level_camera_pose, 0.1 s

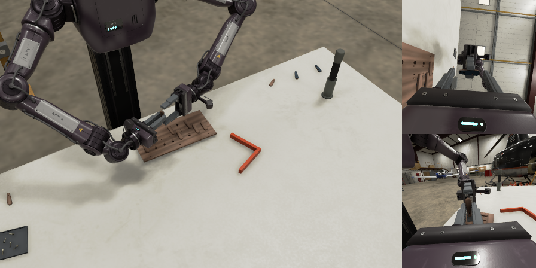R -142 994 995, 64 -1 77, 77 0 -64, 13. L -126 997 1013, -63 0 -77, 0 -100 0, 68. Base. Camera 1148, 0 74 68, 100 0 0
R465749499564499577577500436013 L468749503437500423500400500068 B500500500

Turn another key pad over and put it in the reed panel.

R462750496564503577577506436000 L472749507437500423500400500068
